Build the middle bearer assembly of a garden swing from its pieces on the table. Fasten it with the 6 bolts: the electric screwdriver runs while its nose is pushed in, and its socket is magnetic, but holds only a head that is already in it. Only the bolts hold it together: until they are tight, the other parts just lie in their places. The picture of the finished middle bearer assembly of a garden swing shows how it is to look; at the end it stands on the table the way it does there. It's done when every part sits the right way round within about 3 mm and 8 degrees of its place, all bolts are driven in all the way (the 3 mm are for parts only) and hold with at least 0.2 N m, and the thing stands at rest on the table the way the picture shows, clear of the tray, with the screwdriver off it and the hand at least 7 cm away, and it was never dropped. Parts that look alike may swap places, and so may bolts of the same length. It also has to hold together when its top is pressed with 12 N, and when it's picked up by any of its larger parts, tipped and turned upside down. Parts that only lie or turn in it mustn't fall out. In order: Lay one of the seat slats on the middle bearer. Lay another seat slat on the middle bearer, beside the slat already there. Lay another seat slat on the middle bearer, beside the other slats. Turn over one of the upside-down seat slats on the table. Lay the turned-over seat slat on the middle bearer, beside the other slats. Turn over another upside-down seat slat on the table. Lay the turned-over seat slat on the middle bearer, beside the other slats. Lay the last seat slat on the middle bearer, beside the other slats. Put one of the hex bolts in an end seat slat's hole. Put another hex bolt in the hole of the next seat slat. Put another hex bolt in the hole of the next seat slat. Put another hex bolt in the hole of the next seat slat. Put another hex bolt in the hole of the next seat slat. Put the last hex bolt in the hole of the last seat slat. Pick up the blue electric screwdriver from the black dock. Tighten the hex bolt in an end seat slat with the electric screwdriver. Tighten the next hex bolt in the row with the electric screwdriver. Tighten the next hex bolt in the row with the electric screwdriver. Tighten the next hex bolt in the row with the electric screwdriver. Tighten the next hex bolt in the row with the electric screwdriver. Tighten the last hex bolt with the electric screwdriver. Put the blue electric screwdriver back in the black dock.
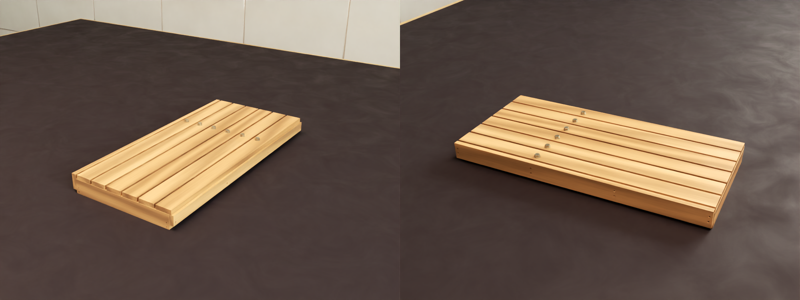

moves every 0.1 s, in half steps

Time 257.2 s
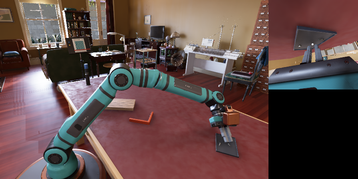C522 R619641411511567427599500515012

R500510486
R500510490500498500500
hold
R496502497
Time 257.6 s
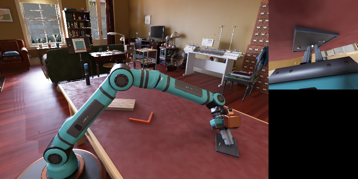C522 R620643410512568427599500516012

hold
hold
R498500500500500500496
hold
